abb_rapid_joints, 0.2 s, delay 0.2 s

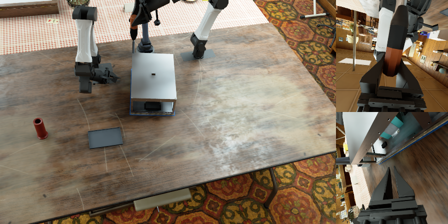R joints -15 0 140 74 51 97, 223 -198 829, -25 73 -64, 73 -29 -61, 11. L joints 84 -16 102 23 90 0, 105 -100 1073, 11 -94 -33, 99 11 0, 34. Camera 1401 -410 2071, -58 25 -78, 29 95 9
T_ROB_R: MoveAbsJ [-15.3,0.4,139.6,73.9,50.6,96.7], vmax, fine, tool0;
T_ROB_R: g_MoveTo 11.0;
T_ROB_L: MoveAbsJ [83.7,-16.1,102.1,23.4,90.4,-0.1], vmax, fine, tool0;
T_ROB_L: g_MoveTo 33.8;

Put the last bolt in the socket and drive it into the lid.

T_ROB_L: g_MoveTo 22.7;
